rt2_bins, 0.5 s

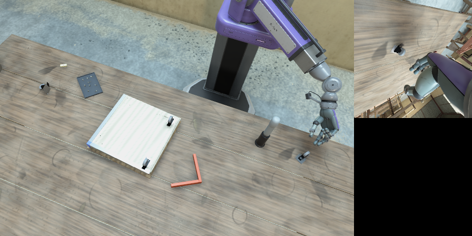R 525 448 152, 91 -31 -29, 5 76 -64, 42, tips 15 19 122, 24 76 123, 6 76 123, -8 31 78, -18 32 70. Base. Camera 1231 35 1107, -51 -14 -85, -35 94 5

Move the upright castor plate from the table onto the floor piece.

0 131 129 120 178 157 92 140 128 128 128 128 128 128 128 128 128 128 128 128 128 128 128 128 128 128
